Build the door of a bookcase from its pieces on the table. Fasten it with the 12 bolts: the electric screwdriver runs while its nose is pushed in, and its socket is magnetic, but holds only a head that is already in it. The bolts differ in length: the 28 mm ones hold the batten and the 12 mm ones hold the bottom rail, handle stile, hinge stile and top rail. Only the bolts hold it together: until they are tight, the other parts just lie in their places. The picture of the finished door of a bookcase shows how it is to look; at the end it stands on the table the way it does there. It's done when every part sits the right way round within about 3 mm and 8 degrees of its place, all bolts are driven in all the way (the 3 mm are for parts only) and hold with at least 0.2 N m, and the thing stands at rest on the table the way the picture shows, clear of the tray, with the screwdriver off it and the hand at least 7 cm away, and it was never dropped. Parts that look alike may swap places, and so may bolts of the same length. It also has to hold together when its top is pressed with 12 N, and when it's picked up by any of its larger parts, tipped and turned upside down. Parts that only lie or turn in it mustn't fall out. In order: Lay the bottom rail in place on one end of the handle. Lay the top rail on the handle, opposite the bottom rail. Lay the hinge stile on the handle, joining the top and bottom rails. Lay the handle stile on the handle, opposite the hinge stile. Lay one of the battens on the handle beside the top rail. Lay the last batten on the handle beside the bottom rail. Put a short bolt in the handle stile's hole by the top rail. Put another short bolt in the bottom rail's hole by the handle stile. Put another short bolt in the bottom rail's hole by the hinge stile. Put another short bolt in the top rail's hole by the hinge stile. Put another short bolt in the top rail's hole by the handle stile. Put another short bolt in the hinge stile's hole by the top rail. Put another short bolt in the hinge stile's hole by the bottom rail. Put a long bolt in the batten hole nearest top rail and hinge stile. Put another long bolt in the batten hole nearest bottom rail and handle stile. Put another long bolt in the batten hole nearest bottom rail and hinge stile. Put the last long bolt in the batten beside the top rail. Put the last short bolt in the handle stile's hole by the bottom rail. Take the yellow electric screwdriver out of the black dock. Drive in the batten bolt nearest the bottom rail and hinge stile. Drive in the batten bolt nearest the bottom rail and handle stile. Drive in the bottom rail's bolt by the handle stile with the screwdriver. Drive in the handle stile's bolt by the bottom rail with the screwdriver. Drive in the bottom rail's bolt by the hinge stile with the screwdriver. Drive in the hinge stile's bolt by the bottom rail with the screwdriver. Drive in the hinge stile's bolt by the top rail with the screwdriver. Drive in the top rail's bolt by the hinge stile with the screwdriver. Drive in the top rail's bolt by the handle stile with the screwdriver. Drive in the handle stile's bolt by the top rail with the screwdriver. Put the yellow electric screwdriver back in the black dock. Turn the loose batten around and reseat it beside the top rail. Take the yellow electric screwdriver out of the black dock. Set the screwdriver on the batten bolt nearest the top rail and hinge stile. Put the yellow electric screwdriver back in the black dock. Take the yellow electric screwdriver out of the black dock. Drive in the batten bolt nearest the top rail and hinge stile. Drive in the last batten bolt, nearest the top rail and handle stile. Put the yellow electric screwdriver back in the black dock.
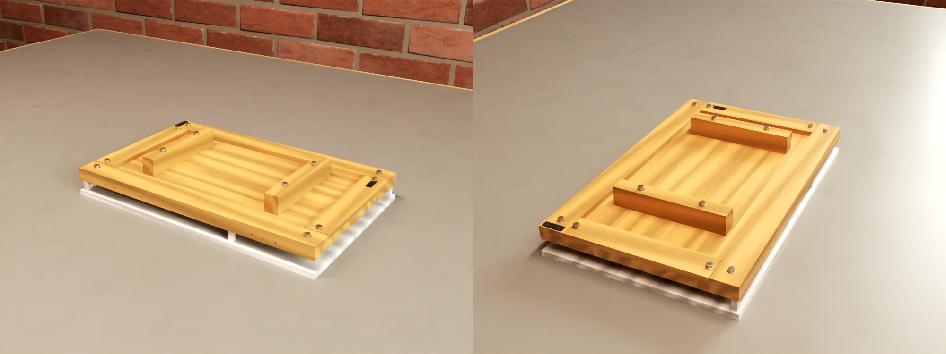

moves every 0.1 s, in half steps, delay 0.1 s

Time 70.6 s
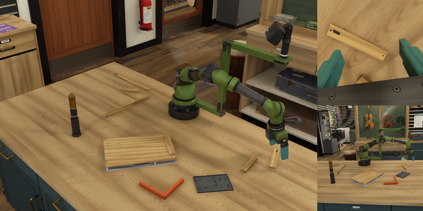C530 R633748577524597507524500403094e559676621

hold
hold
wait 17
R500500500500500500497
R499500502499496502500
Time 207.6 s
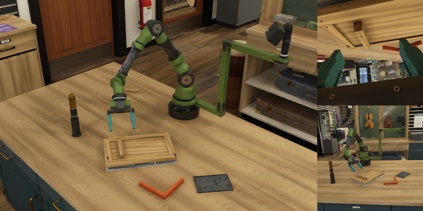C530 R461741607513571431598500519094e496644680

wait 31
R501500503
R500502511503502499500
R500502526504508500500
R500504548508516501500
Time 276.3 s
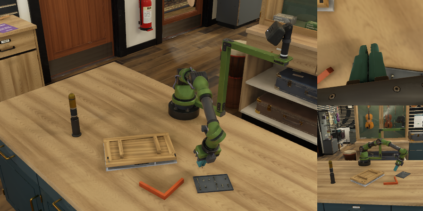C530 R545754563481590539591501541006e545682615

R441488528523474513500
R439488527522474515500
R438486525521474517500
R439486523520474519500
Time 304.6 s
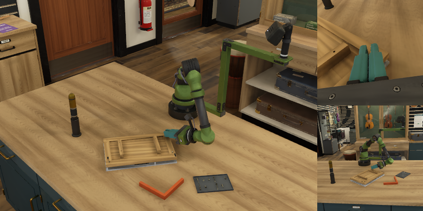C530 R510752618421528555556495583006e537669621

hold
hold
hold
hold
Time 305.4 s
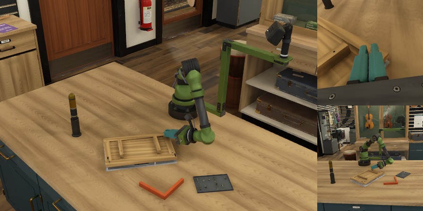C530 R510752617421528555556495583006e537669621

hold
hold
hold
hold
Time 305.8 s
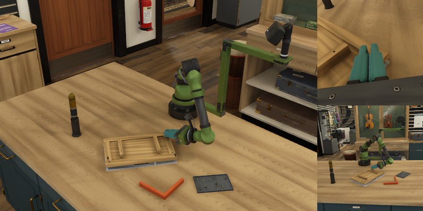C530 R510752617421528555556495583006e537669621

hold
hold
hold
hold
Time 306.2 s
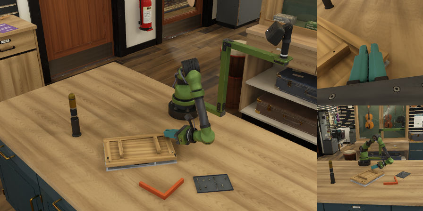C530 R510752617421528555556495583006e537669621

hold
hold
hold
hold
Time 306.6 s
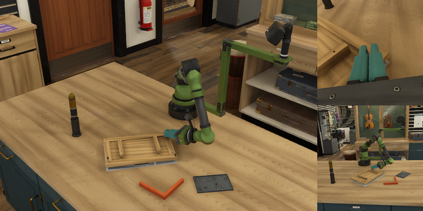C530 R510752617421528555556495583006e537669621

hold
hold
hold
hold
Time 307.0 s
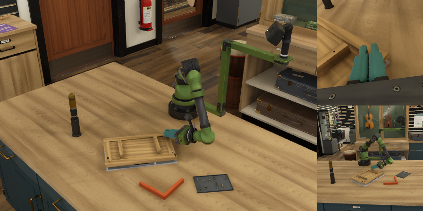C530 R510752617421528555556495583006e537669621

R500500500500500500514
R500500500500500500506
hold
hold
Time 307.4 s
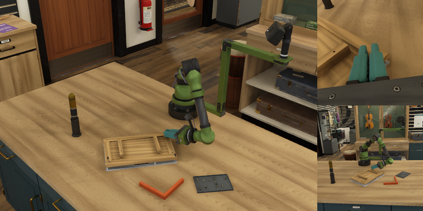C530 R510752617421528555556495583014e537669621

hold
hold
hold
R500498500
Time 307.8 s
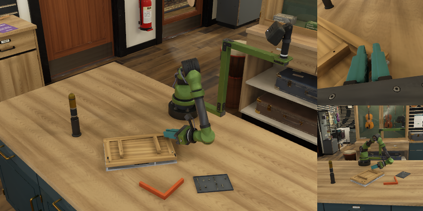C530 R510752617421528555556495583012e537669621

R501494498
R503488497e497494503
R506484496
R503484497
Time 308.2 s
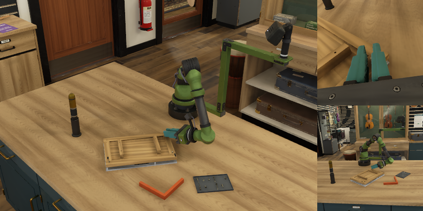C530 R511751617421528555556495583012e536668621

R503488499
R503490499500504500500
R504490495498510499500
R507492492497518497500
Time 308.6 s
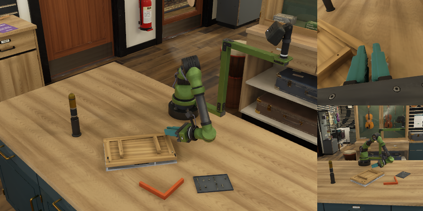C530 R511748617422529555556495582012e537666623

R512496487493526495500
R514498486493532495500
R517500483492534493500
R518502481492536493500
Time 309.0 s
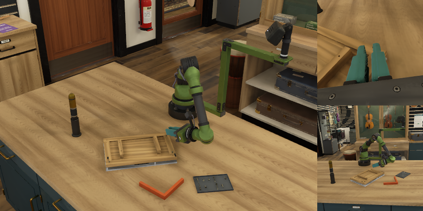C530 R514747614434533567570496571012e535667622

R518502481491536494500
R518502481491536494500
R518502481491536494500
R517502479491536496500
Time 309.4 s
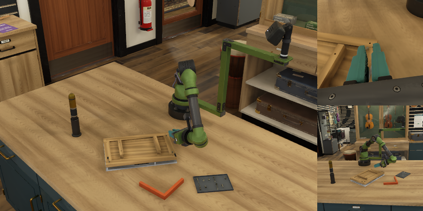C530 R518747610456541580587496550012e532671620

R518502477491536496500
R520502478490536498500
R517502479490536498500e471512497
R517502479490536498500
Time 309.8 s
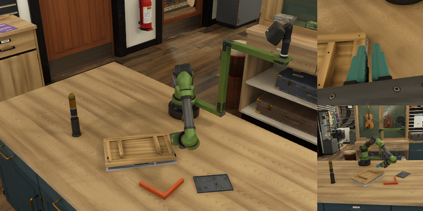C530 R522747605479547586597497525012e528674618

R518502477490536498500
R519502475489536500500
R519502475488536502500
R517502474488536502500
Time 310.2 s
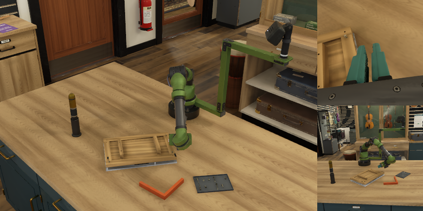C530 R526748600503554584600497499012e523676618

R517502473488536502500
R517504473490536503500
R517502474490536503500
R515502474490536504500
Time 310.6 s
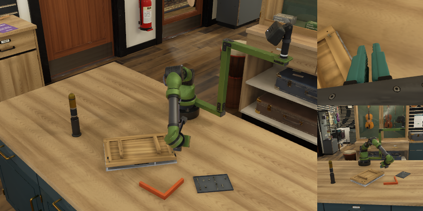C530 R530748594524561576596497472012e519676619

R516502472490536504500
R516502472491536505500
R516500472491538505500
R514500471491538507500
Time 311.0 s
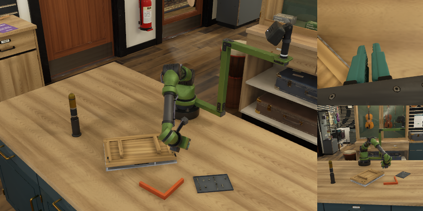C530 R533749589540566563585498448012e516674621

R514500471491536507500
R514500471493536508500
R512502470493536508500
R512502470493536508500
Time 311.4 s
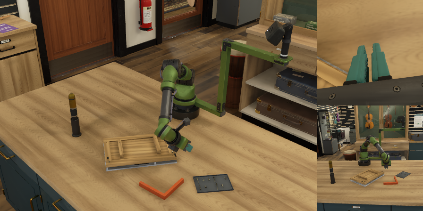C530 R536749582552572546568498426012e516670623

R514500471494536509500
R512500470496536509500
R510500470496536509500
R509502471496536509500
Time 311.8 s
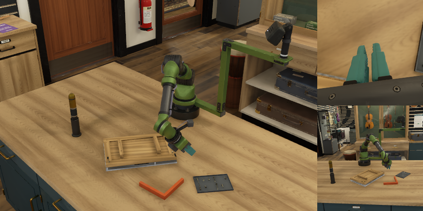C530 R539749576557577528546499411012e518665626

R509500471496536511500
R509500471496536511500
R510500470498536510500
R509502471500536511500
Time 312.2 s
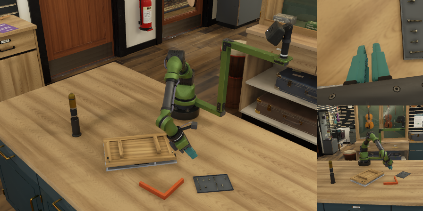C530 R541749569556582510520499402012e521661628

R509500473500536511500
R509500473500536511500
R507500471500536511500
R507502473500536511500
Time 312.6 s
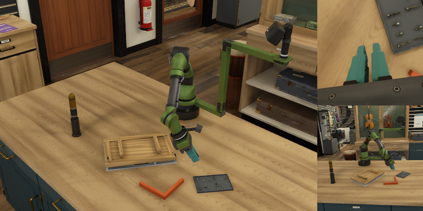C530 R543749563550587496493499400012e527658630

R506502474503536510500
R508502475503536510500
R508500475503536510500
R506500474504536510500
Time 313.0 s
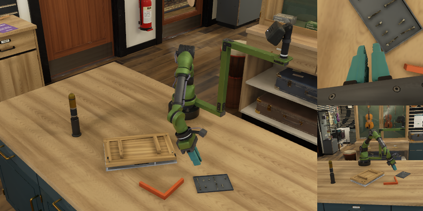C530 R544750557541590485466499406012e533656631

R506500474505538509500
R508500475505538509500
R506500474507536509500
R506500474507536509500e520510493
